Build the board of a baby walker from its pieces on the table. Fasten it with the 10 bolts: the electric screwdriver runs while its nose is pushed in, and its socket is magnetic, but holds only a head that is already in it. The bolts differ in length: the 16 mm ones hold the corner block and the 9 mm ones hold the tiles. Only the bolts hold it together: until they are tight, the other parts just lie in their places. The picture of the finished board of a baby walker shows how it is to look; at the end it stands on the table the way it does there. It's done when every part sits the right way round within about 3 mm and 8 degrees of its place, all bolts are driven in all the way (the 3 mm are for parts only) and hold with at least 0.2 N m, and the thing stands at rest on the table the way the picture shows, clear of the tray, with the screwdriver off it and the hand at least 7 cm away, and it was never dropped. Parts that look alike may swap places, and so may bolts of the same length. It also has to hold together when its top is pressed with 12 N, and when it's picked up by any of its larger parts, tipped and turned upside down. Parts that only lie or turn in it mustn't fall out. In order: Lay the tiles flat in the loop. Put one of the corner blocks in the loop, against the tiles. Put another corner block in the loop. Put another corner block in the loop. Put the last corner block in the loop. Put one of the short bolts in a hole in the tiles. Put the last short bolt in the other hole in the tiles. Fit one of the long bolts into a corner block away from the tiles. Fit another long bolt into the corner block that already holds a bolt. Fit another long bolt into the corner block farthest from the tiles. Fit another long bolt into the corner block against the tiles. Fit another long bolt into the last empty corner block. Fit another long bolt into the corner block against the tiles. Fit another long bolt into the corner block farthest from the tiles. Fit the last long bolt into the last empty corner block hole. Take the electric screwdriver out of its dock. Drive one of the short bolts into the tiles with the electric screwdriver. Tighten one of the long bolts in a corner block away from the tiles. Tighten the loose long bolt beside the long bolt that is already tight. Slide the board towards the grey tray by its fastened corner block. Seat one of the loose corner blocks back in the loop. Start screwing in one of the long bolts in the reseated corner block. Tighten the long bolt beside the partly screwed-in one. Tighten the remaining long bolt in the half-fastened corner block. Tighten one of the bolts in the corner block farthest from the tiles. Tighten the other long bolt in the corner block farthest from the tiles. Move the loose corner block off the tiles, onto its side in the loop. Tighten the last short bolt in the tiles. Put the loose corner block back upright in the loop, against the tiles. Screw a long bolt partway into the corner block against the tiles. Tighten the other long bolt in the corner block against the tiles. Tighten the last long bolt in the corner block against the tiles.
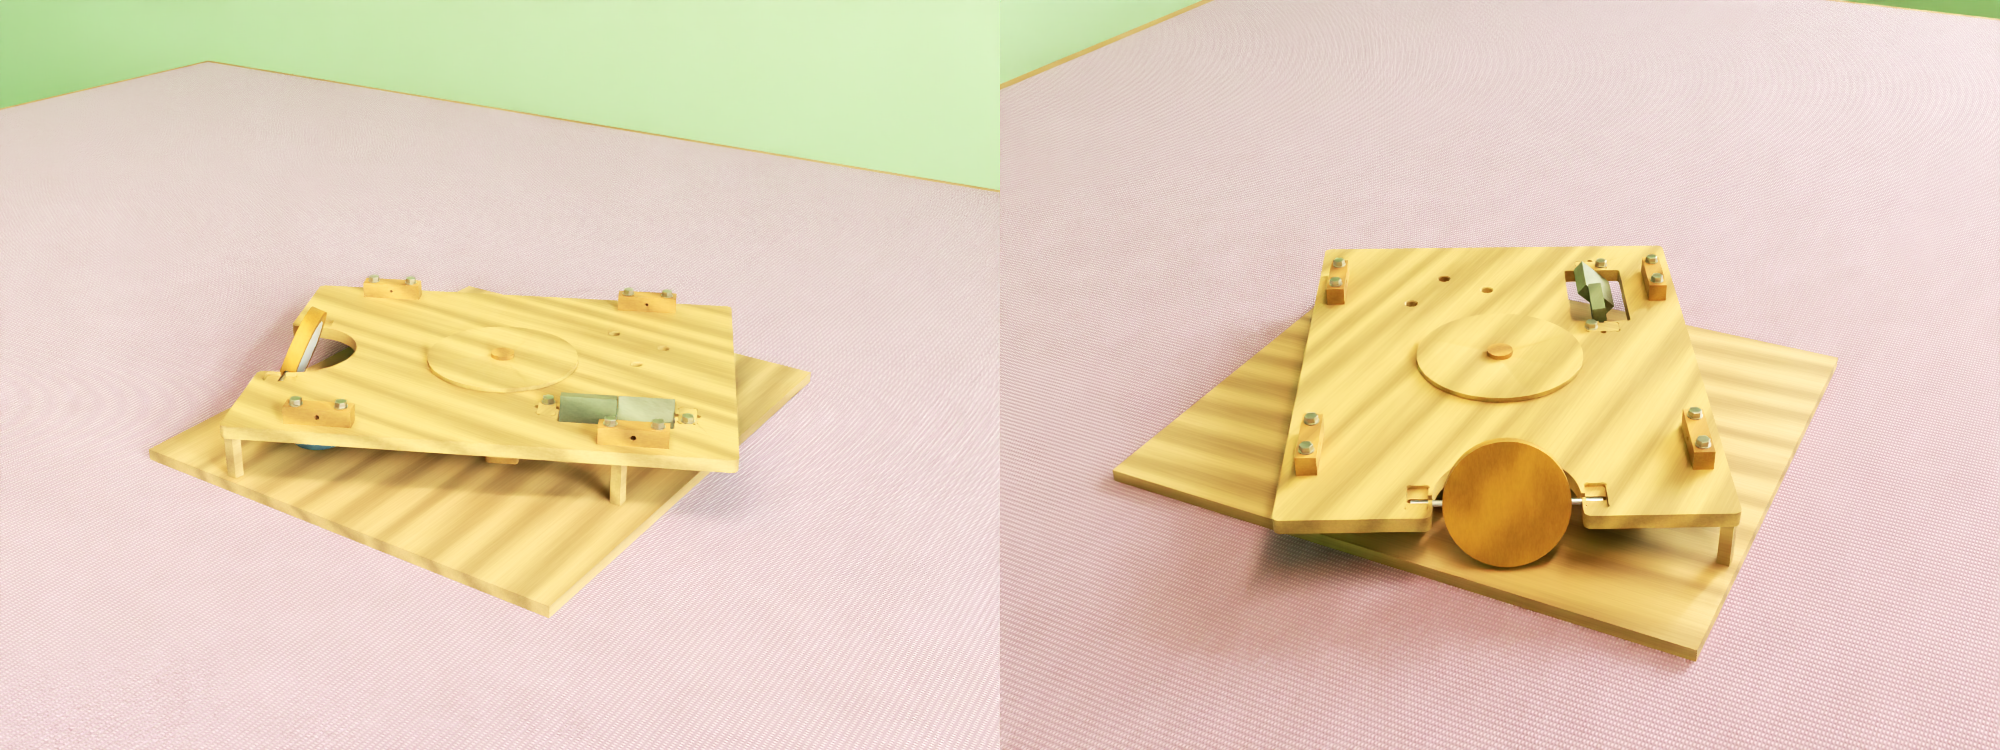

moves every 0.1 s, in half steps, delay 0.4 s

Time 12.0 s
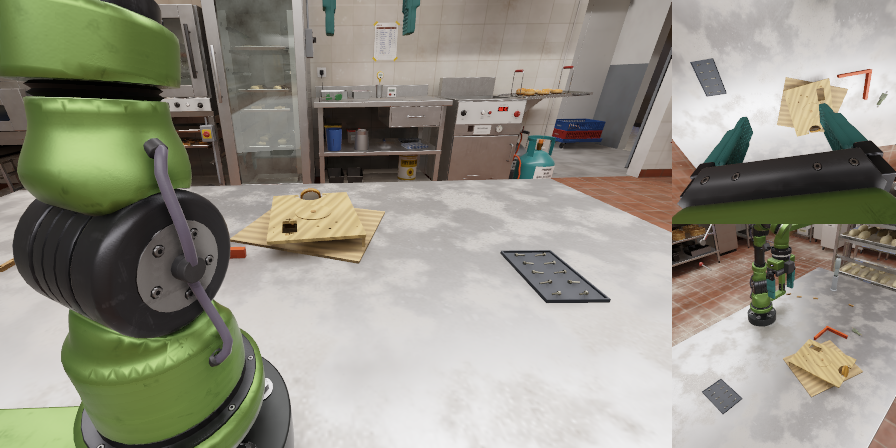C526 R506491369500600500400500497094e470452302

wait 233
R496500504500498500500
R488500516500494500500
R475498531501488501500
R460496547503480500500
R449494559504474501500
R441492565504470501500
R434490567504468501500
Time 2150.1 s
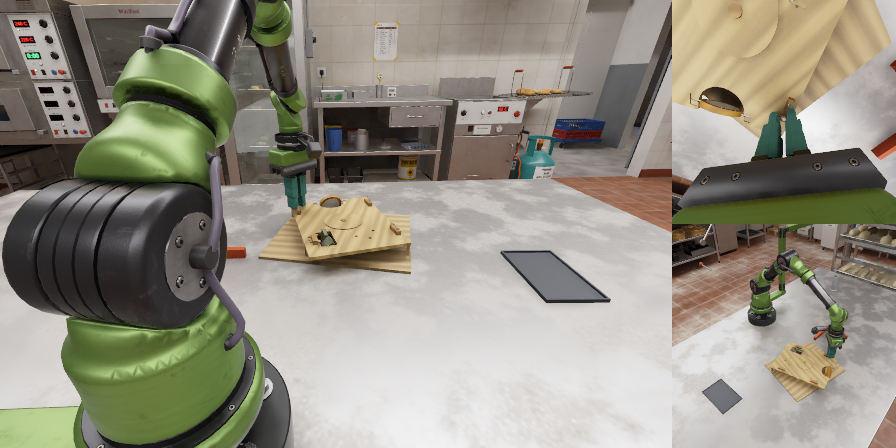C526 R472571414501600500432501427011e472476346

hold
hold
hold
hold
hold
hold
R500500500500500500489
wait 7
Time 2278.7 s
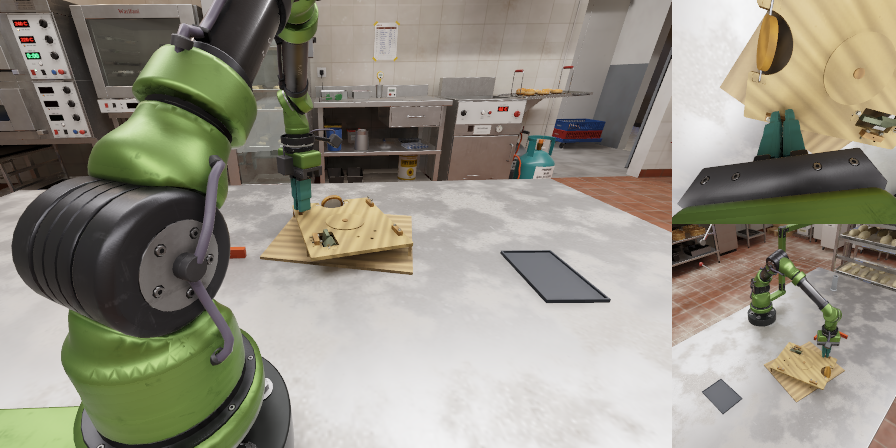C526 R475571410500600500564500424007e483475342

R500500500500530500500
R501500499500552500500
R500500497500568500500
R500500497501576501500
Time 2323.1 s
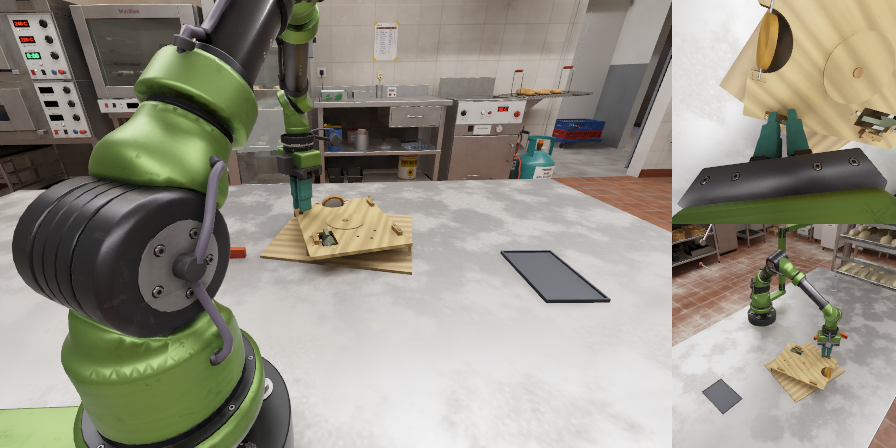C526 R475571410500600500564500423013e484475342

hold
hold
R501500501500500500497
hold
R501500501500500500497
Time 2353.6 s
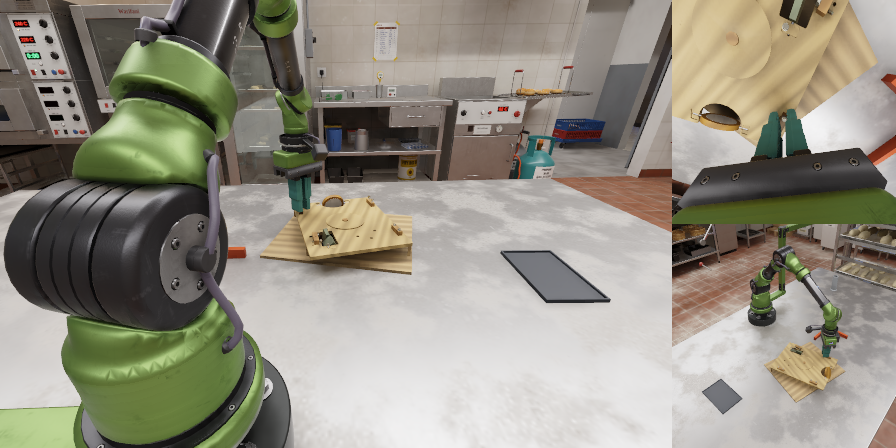C526 R475571409500600500430500428011e474473343

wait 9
R500502500
hold
R500502500
hold
hold
hold
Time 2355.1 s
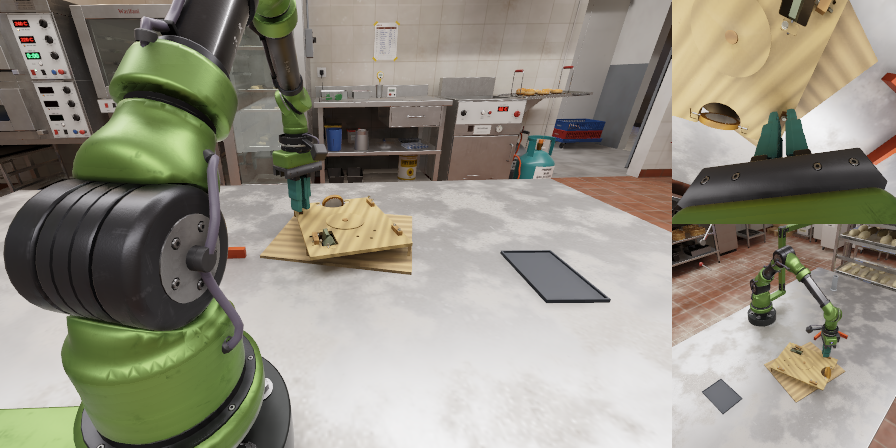C526 R474571410500600500430500428011e474473343

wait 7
R500500500500500500489
hold
hold
hold
hold
hold
hold
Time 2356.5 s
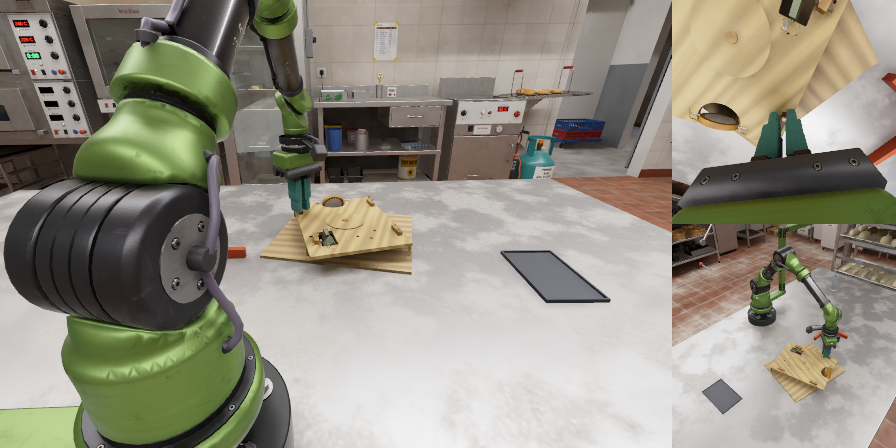C526 R474571410500600500430500428009e474473343

hold
hold
hold
hold
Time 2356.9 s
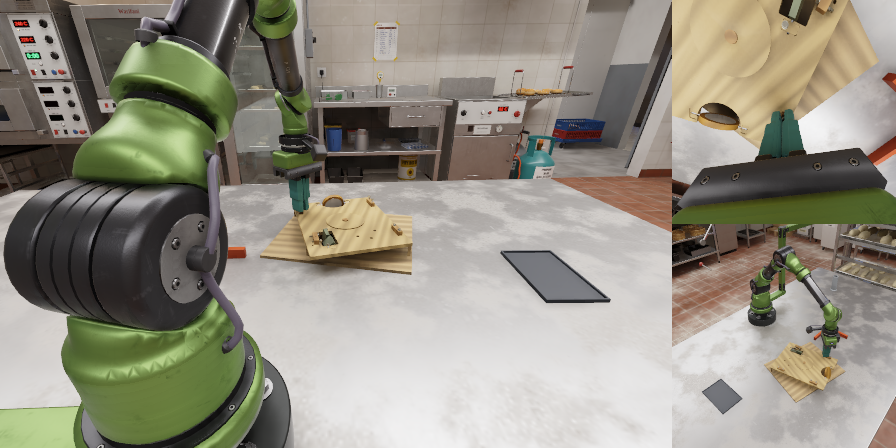C526 R474571410500600500430500428005e474473343

hold
hold
R499502499
R500506497
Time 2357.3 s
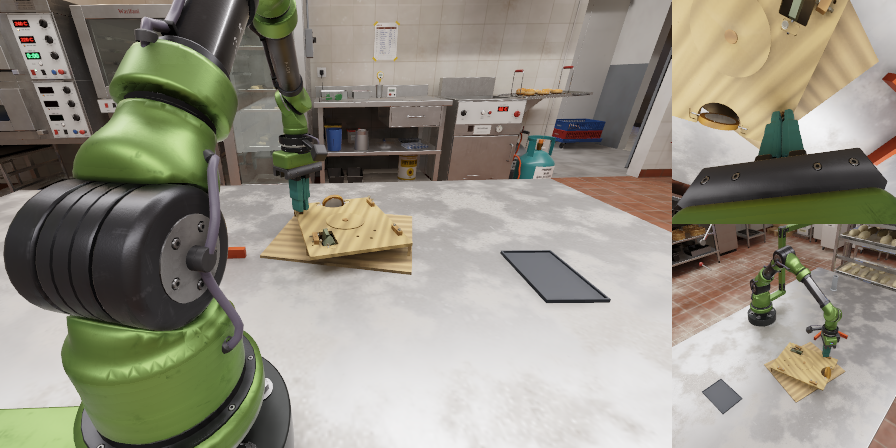C526 R474571410500600500430500428005e474473343

R498508496
R498512496
R498516496
R498520496
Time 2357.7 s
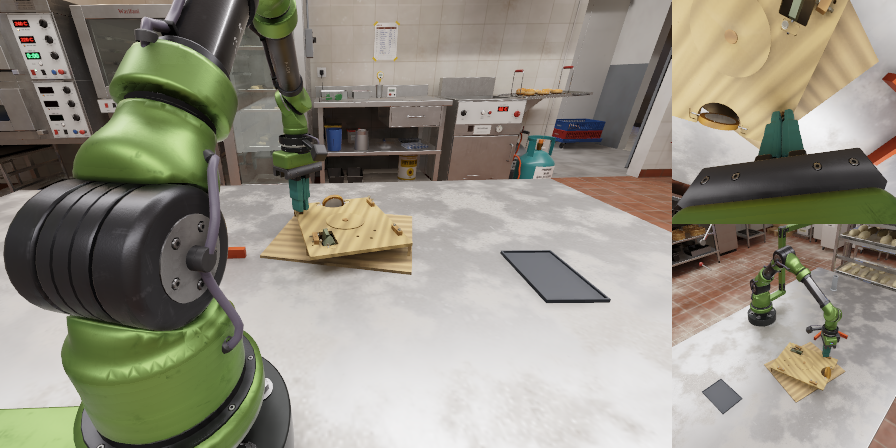C526 R474571410500600500430500428005e474473343

R498522496
R500524494
R500526494
R500528494
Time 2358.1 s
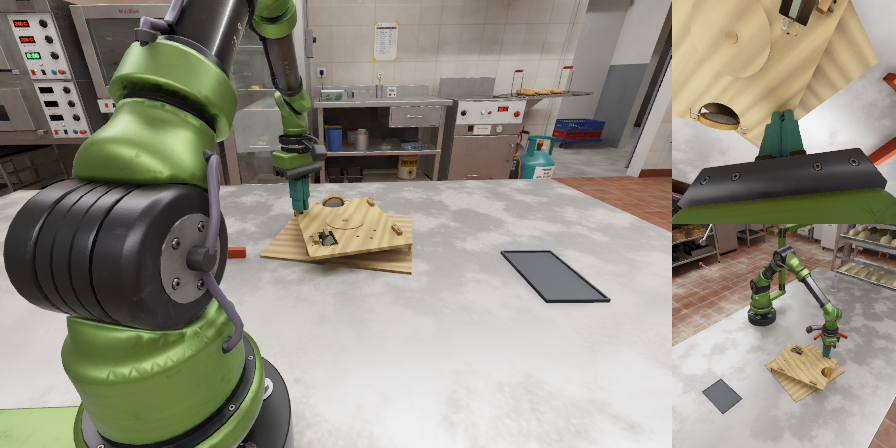C526 R474571410500600501430501428005e474473343

R500530494
hold
hold
hold
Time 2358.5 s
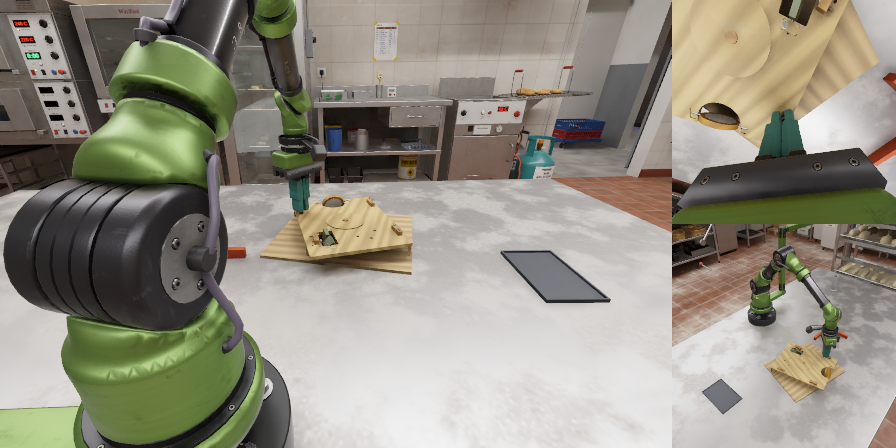C526 R474571410500600501430501428005e474473343

hold
hold
hold
R498530493
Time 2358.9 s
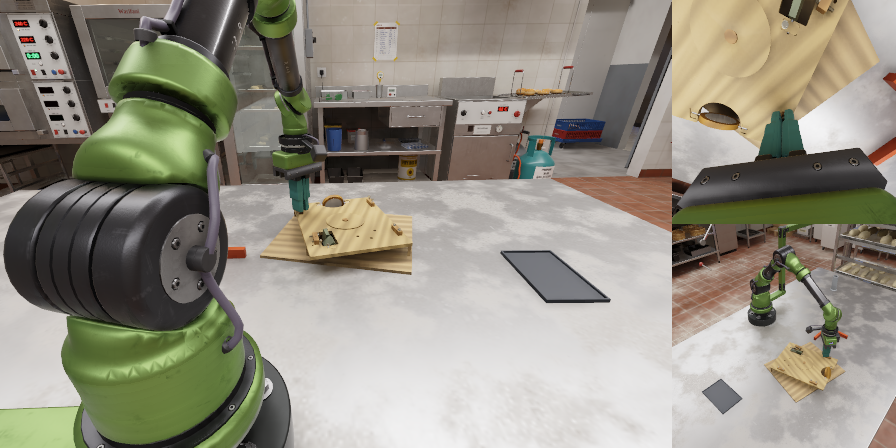C526 R474571410500600501430501428005e474473343

hold
R498532493
hold
hold
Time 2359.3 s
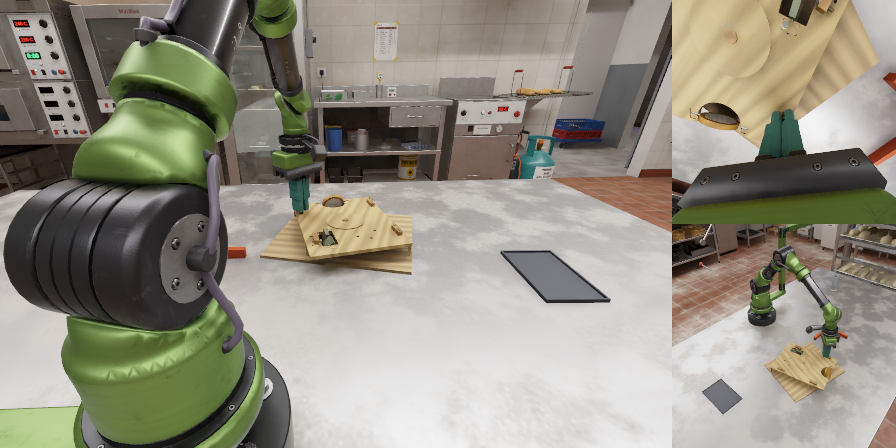C526 R474571410500600501430501428005e474473343

hold
hold
hold
R498532493497504500500
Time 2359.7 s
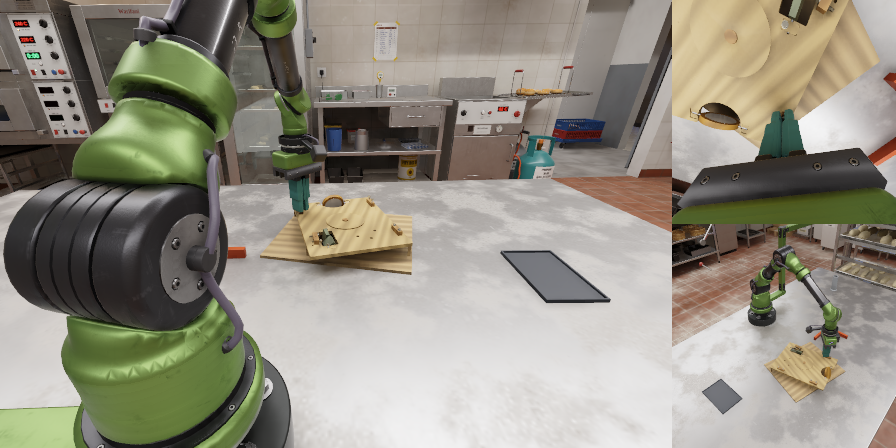C526 R474571410500600501430501428005e474472343

R498532493497514500500
R498532493496524502500
R498530493496528502500
R498530493499528501500
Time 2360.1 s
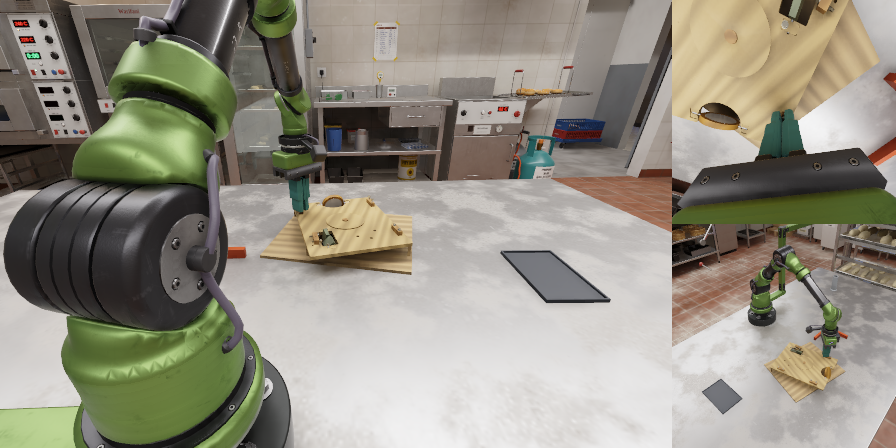C526 R474571410500600501430501429005e474472343

R498530493499530501500
R498530493497530500500
R498530493496530502500
R500530492496530502500
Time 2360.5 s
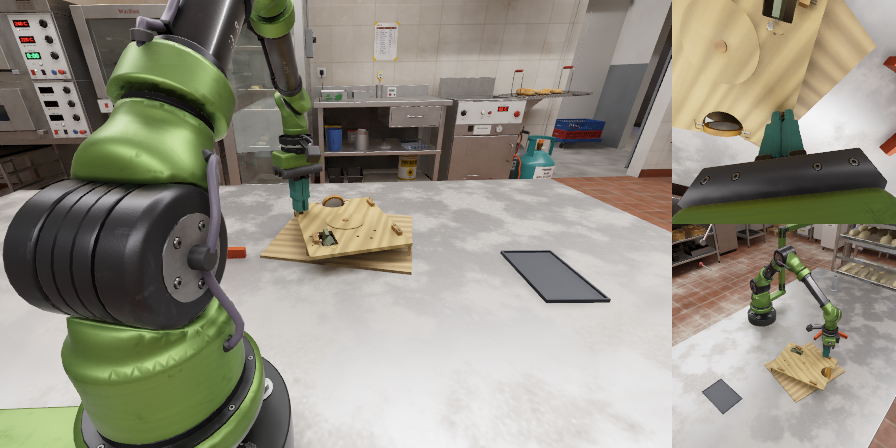C526 R474571410500600501419501441005e473472343

R500530492497530500500
R500530492497530500500
R500530492496530502500
R500530492496530502500
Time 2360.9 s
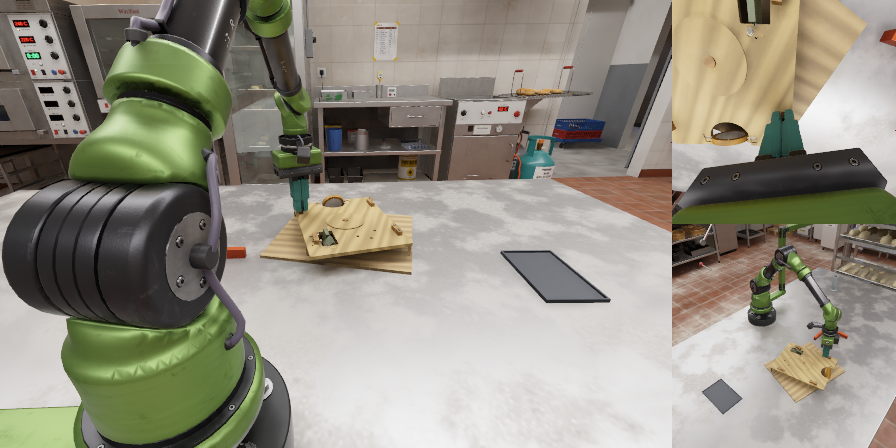C526 R474571410500600501409501459005e472472343

R500530492497530500500
R500530492497530500500e501510511
R500530492497530500500
R500530492496530502500
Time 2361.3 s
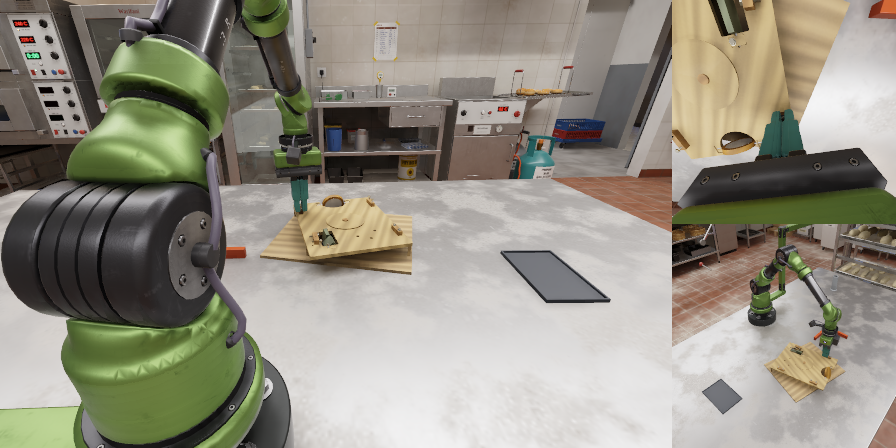C526 R474571410500600502403500476005e470472343

R500532492496530502500
R498532493496530502500
R498530493497530500500
R498530493497530500500
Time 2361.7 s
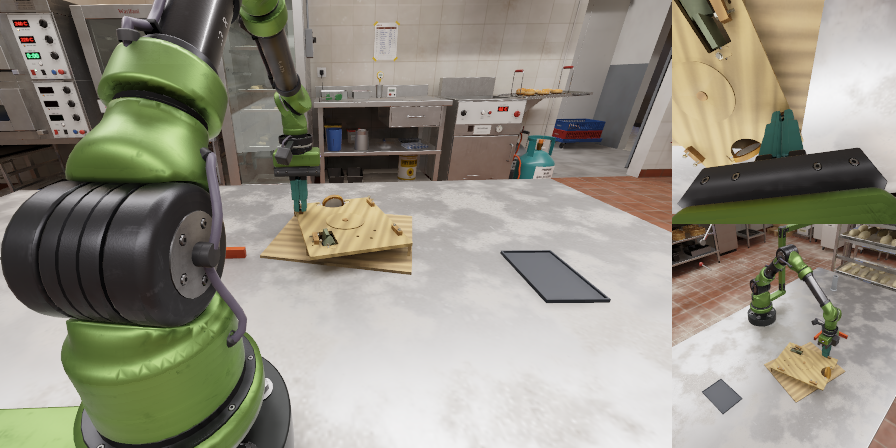C526 R474571410500600502400500500005e469472343

R498530493497530500500
R498530493496528502500
R498530493496518502500
hold
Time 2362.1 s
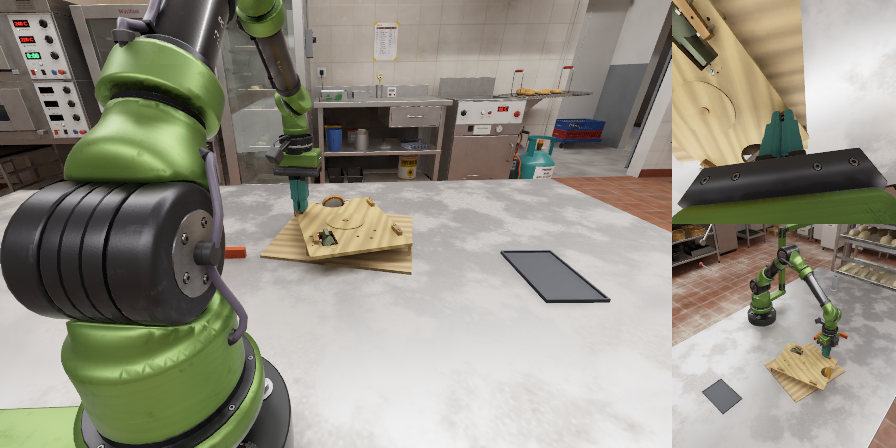C526 R474571410500600502402500520005e468472343

hold
hold
hold
R498528493
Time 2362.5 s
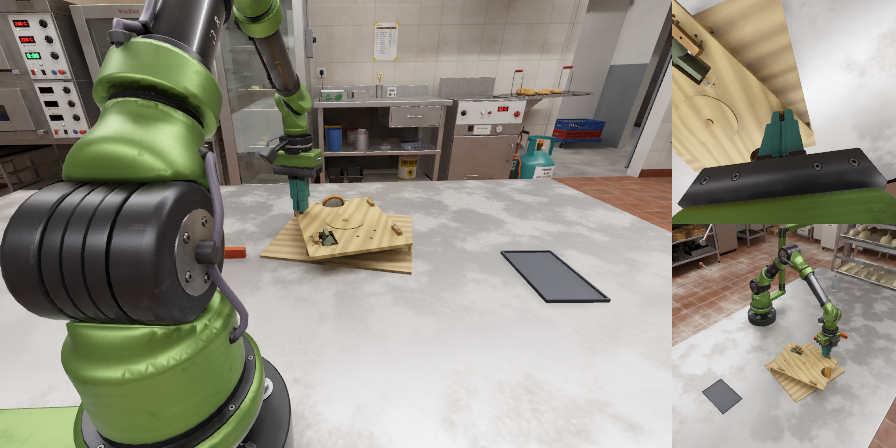C526 R474571410500600501406500534005e467472343

R498524493
R498520496
R498516496
R498514496
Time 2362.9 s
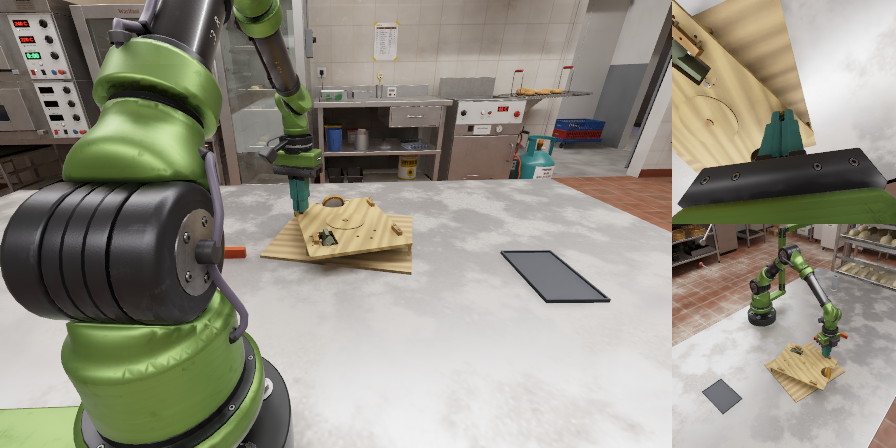C526 R474571410500600501406500534005e467472343

R499510499
R499506499
R497502500
R499500501
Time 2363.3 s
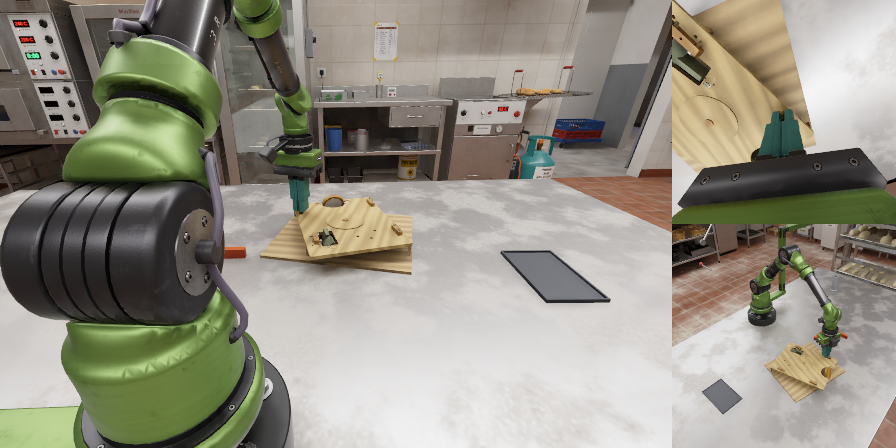C526 R474571410500600501406500534005e467472343

hold
hold
hold
hold
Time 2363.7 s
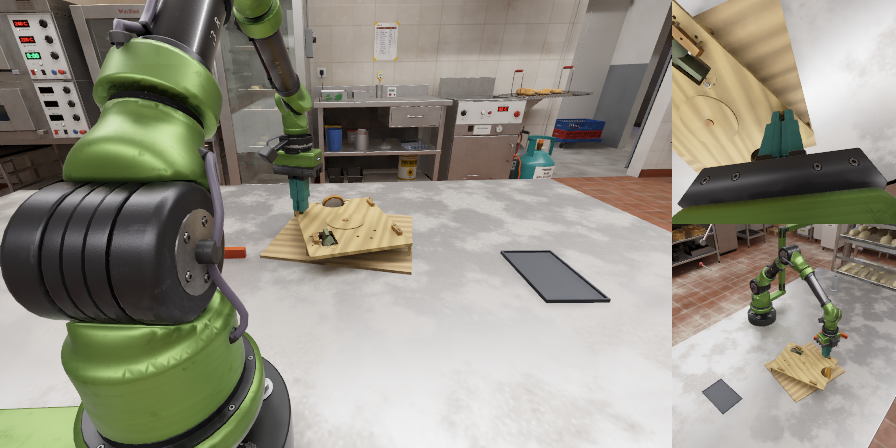C526 R474571410500600501406500534005e467472344

hold
hold
R499500501500500500515
R499500501500500500506
hold
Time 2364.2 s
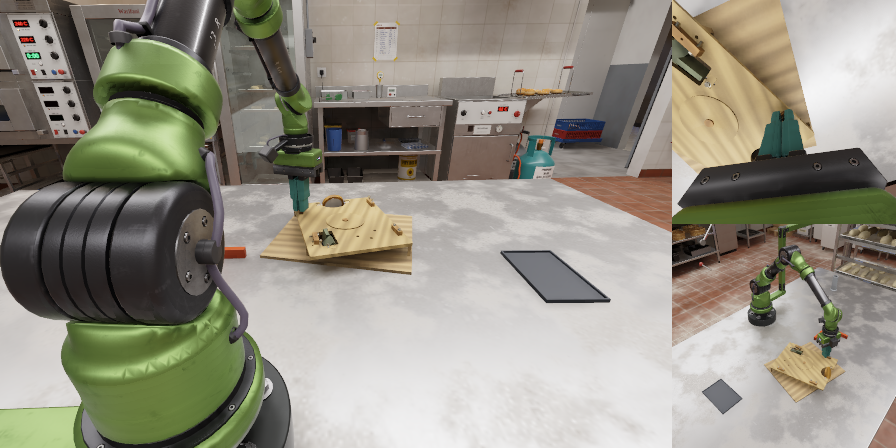C526 R474571410500600500406500534005e467473344

hold
hold
R500500500
hold
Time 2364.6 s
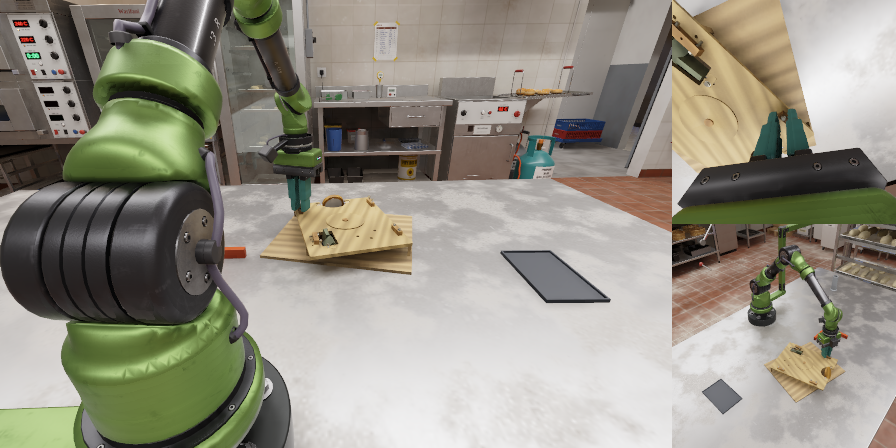C526 R474571410500600500406500534019e466473344

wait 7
R500498500500498500500
R500498497500492500500
R501498496500484500500
R501498496500474500500
R501500499500468500500
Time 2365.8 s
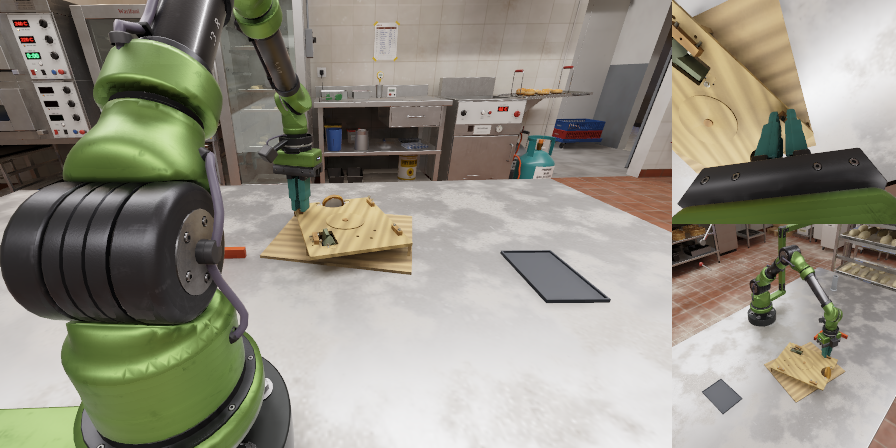C526 R474571410500600500406500534011e466473344

R500502500500466500500
R500502500500466500500
R499500501500466500500
R500500500500466500500
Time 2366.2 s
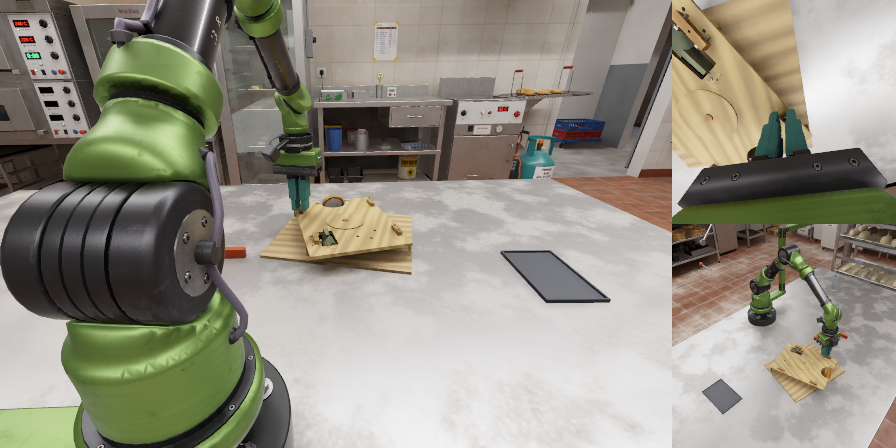C526 R474570409500600500403500524011e467472343

R500500500500466500500
R500500500500466500500
R501500501500466500500
R501500501500466500500
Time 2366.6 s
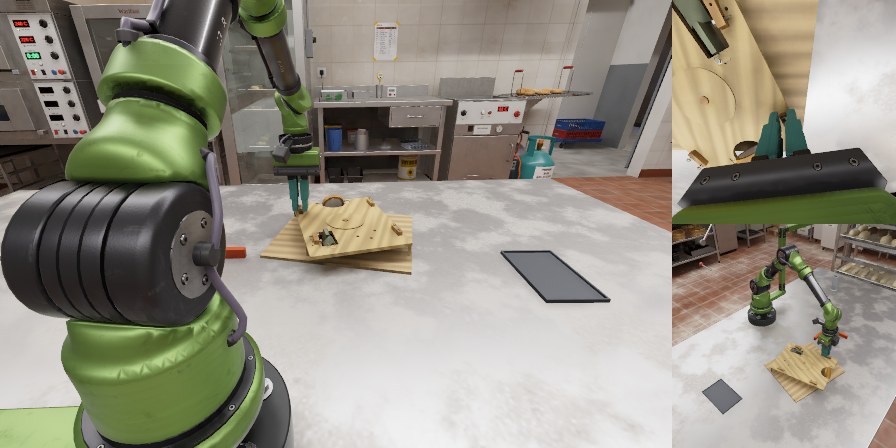C526 R474571409500600500400500498011e469472343

R500500500500466500500
R500500500500466500500
R500500500500466500500
R500500500500466500500
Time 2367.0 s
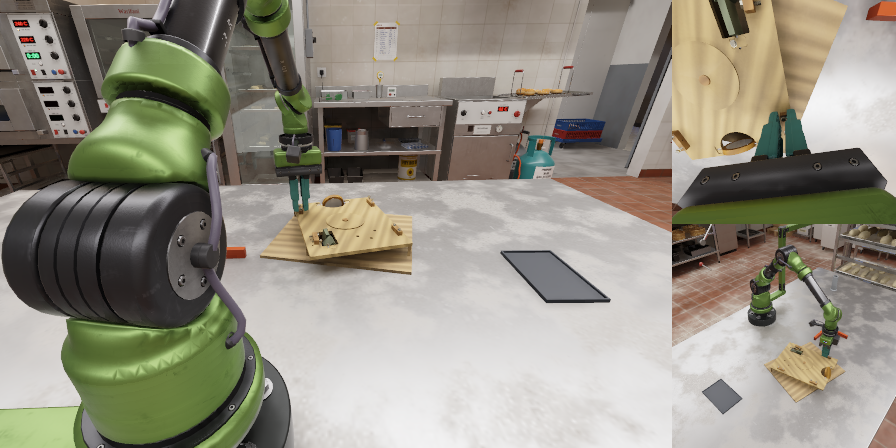C526 R474571409500600500404500473011e471472343

R500500500500466500500
R500500500500468500500
R499498499500474500500
R500498500500482500500
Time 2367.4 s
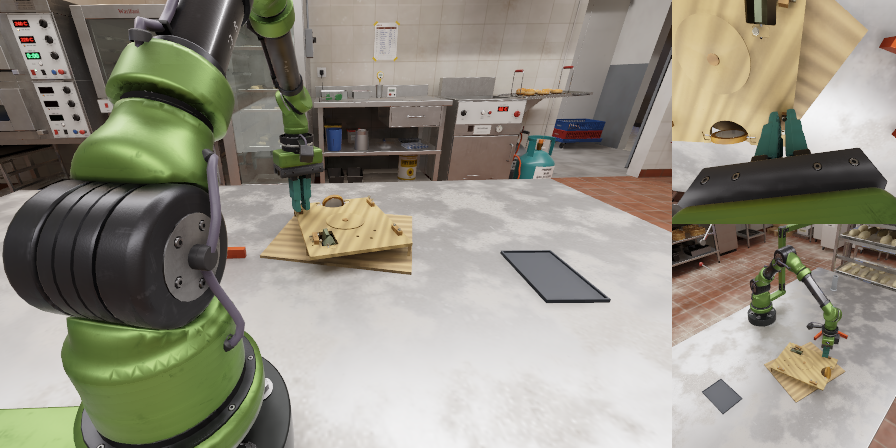C526 R474571409500600500414500450011e473473343

R500500500
hold
hold
hold
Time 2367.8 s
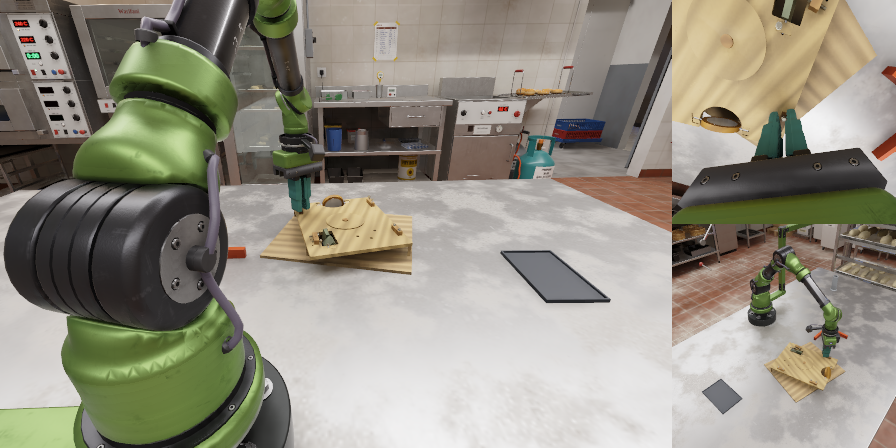C526 R474570409500600500427500431011e474473343

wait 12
R501502499
hold
hold
hold
hold
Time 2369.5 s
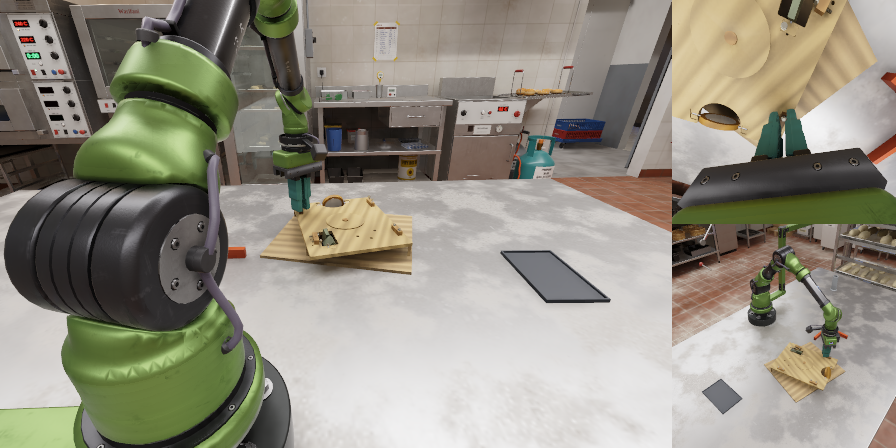C526 R474570409500600500430500429011e474473343

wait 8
R500500503
hold
R500500503
R499500501
hold
hold
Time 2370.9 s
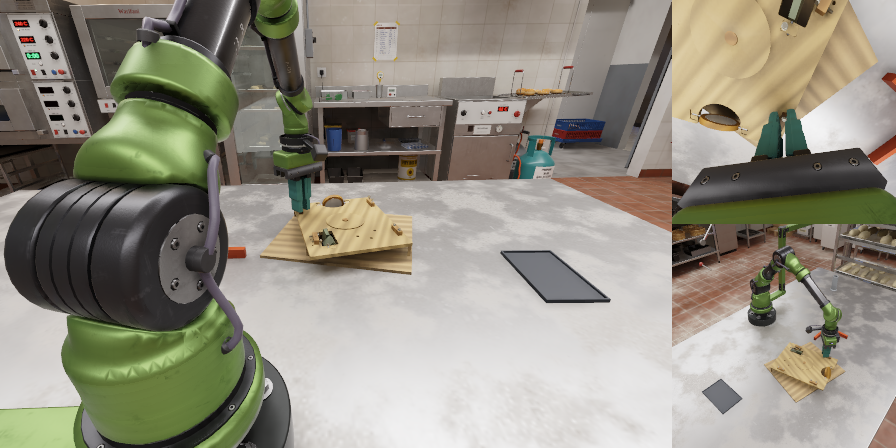C526 R474571410500600500430500429011e475473343

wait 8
R500500500500500500489
hold
hold
hold
hold
hold
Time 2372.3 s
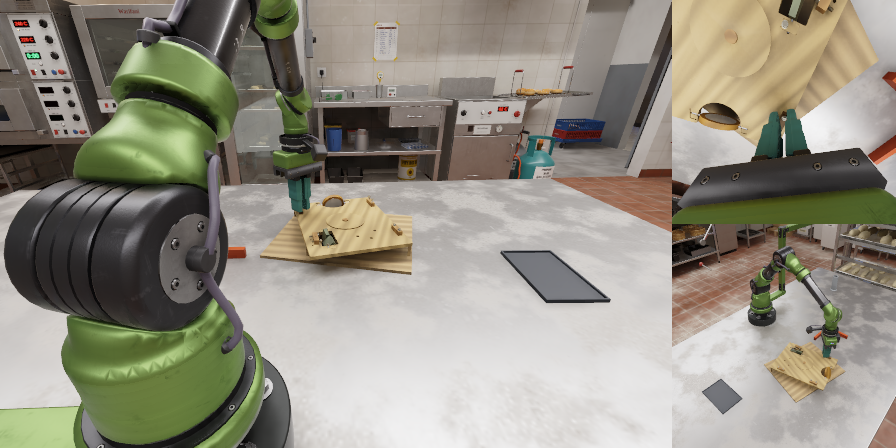C526 R474571410500600500430500429011e475473343

hold
hold
hold
hold
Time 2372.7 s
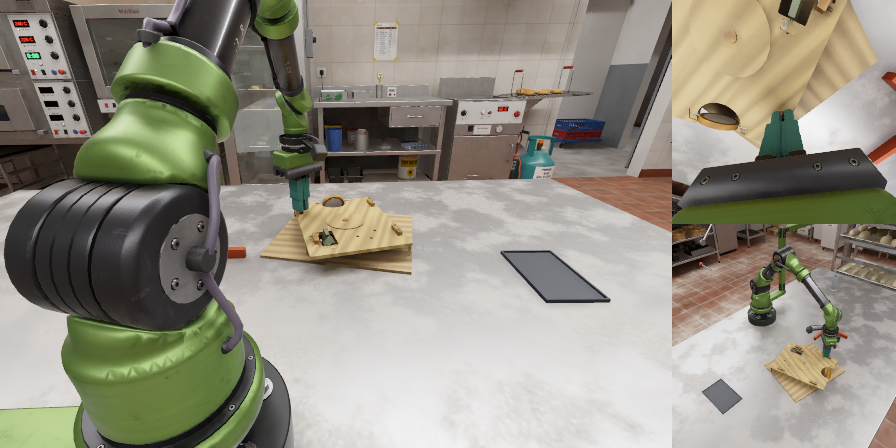C526 R474571410499600500430500429005e475473343

hold
hold
hold
R501502499
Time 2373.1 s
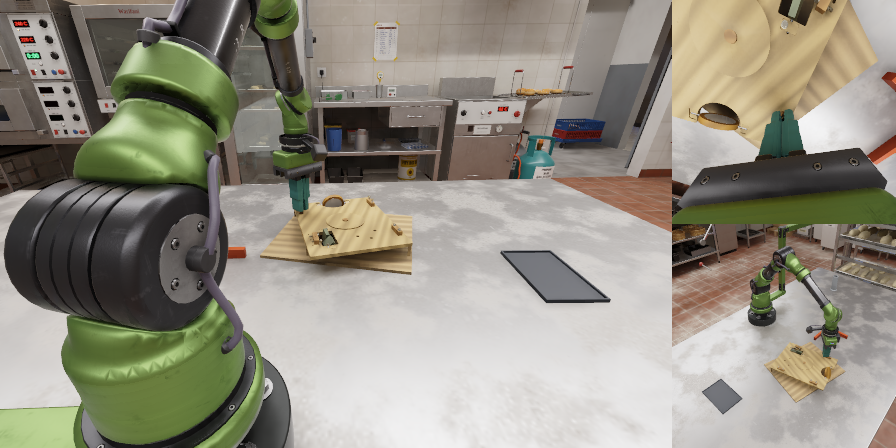C526 R474571410499600500430500429005e475473343

R501506499
R501508499
R503512497
R503516497
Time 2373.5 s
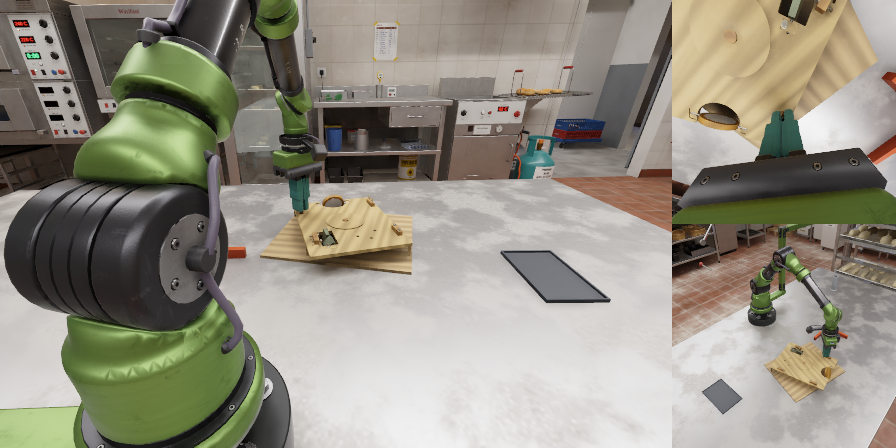C526 R474571410499600500430500429005e475473343

R501518496
R501522496
R501524493
R501526493
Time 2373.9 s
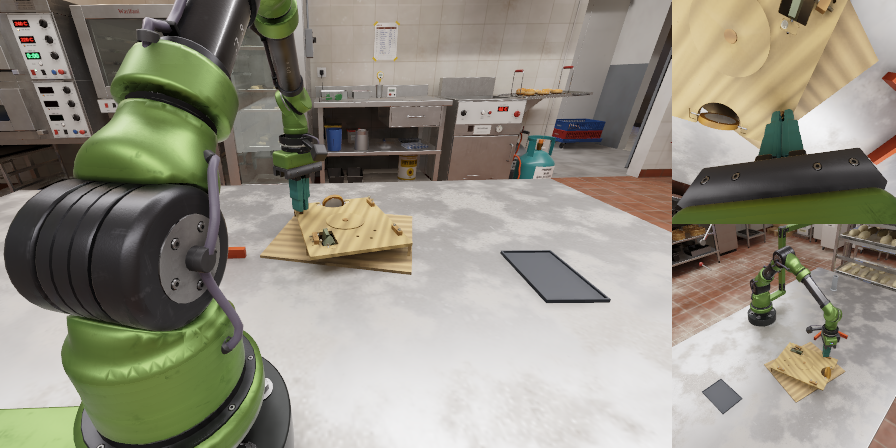C526 R474571410500600500430500429005e474473343

hold
hold
hold
hold
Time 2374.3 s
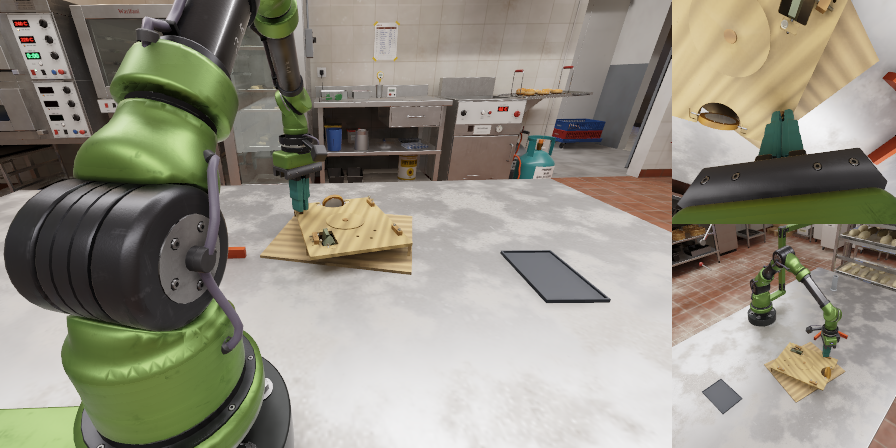C526 R474571410500600501430501429005e474473343

hold
hold
R501528493
R500530492
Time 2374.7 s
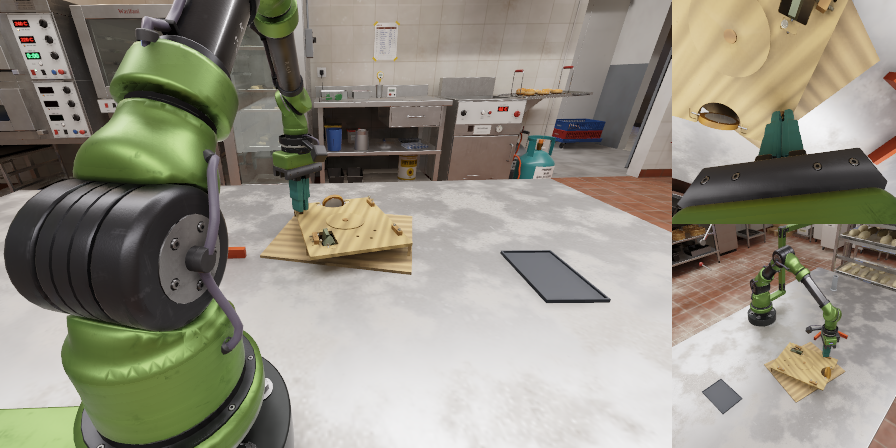C526 R474571410500600502430501429005e475473343

R500532492
hold
R500534492
hold
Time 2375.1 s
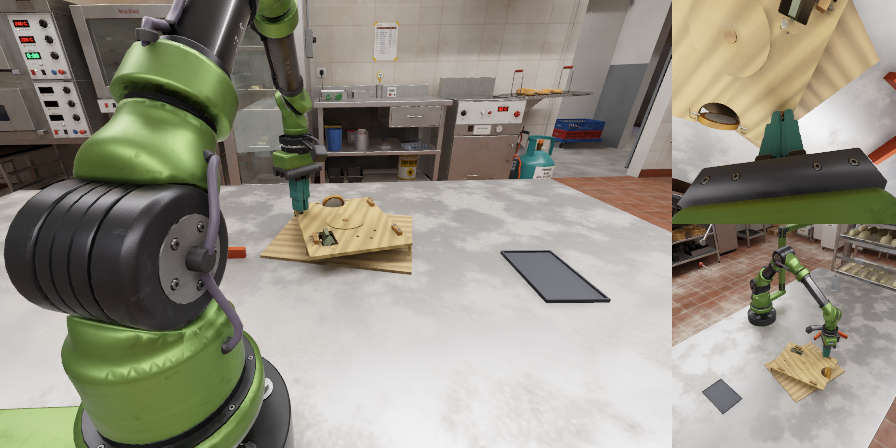C526 R474571410500600501430501429005e475473343

hold
hold
hold
hold
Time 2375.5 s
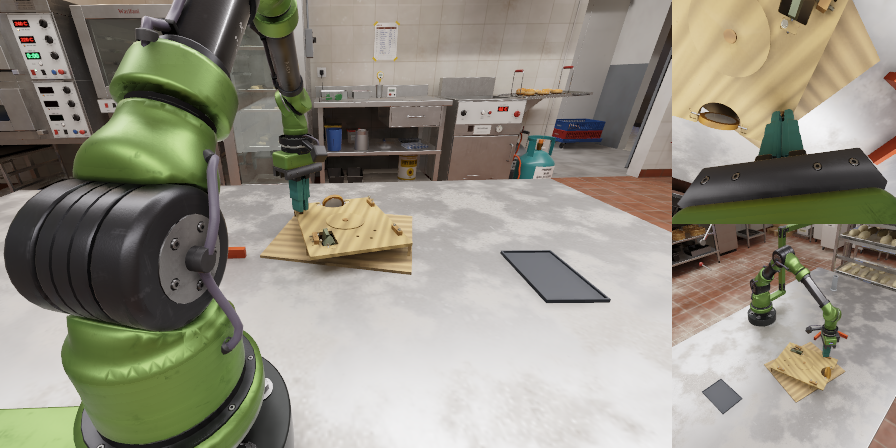C526 R474571410500600502430501429005e475472342

R500534492496508499500
R500534492497518500500
R500534492496526502500
R500534492496530502500
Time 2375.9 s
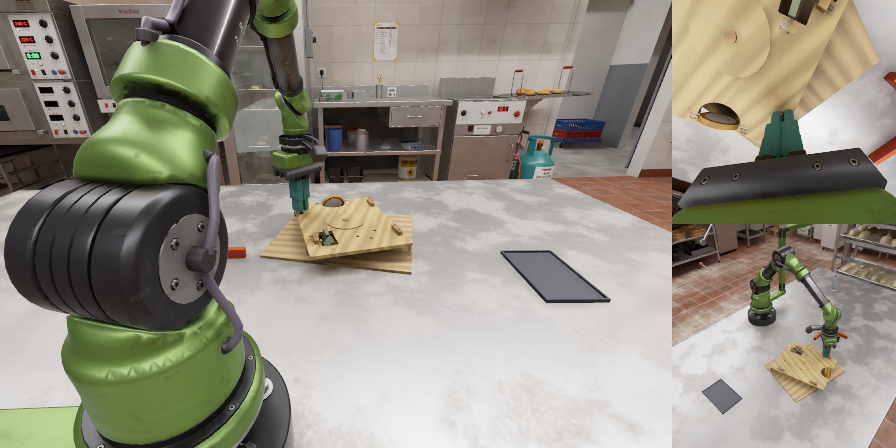C526 R474571410500600502430501429005e474472342

R500534492497532500500
R500534492497532500500
R500536492496532502500
R500536492496530502500
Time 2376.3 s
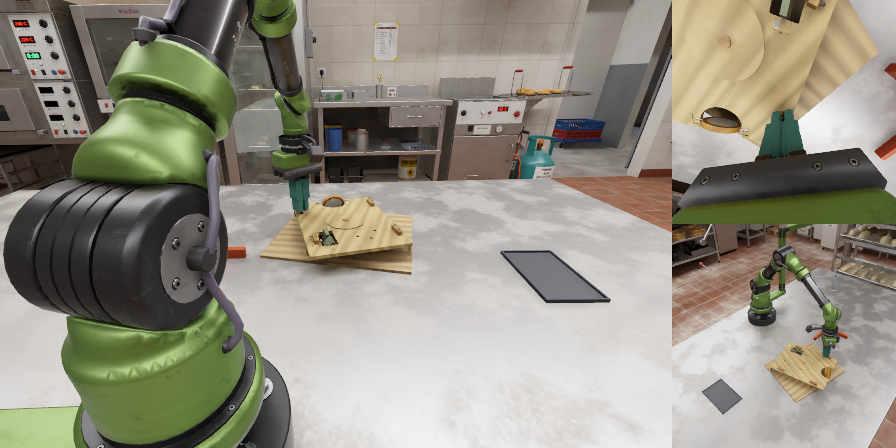C526 R474571410500600502423501436005e474472343

R500536492497530500500
R500536492497530500500
R500536492496530502500
R500536492496530502500
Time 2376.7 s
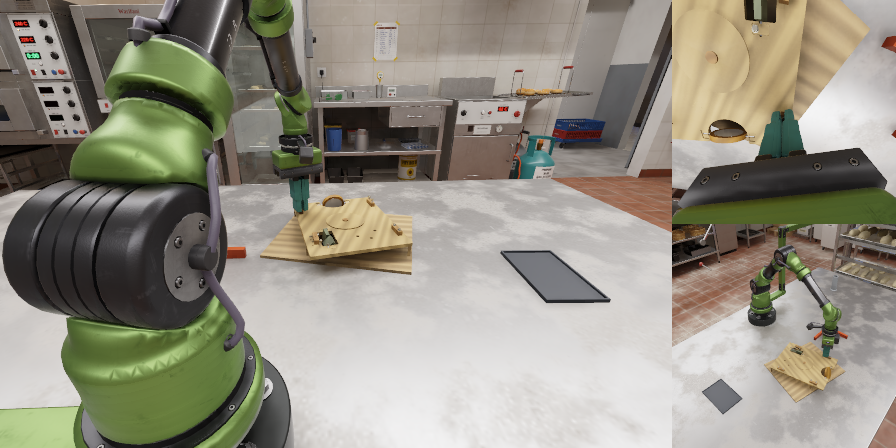C526 R474571410500600502411501454005e472472343

R500536492496530499500
R500534492496530499500
R500534492496530502500
R498534490496530502500
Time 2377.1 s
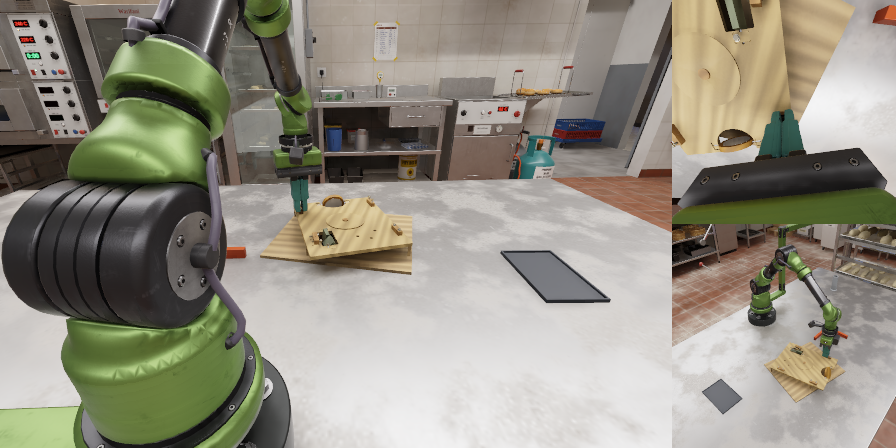C526 R474571410500600502404500473005e471472343

R498534490497530500500
R498534490497530500500
R498534490496530502500
R498536490496530502500
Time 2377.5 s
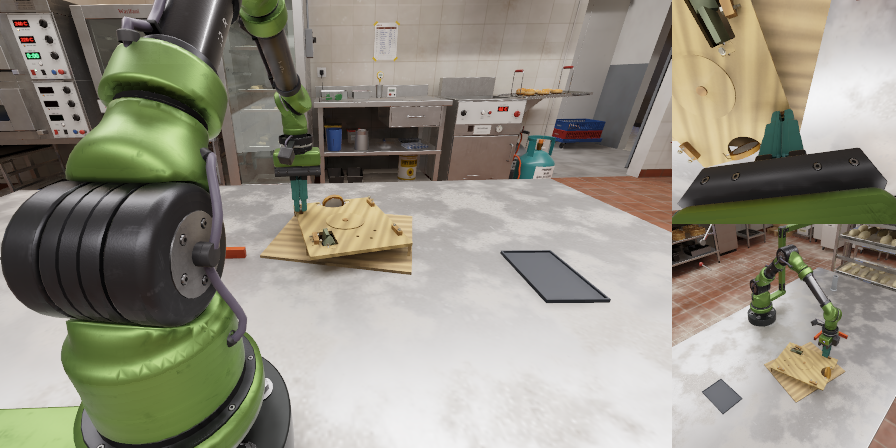C526 R474571410500600502400500494005e469472343

R498536490496530502500
R498534490496530502500
R497534489496524502500
hold
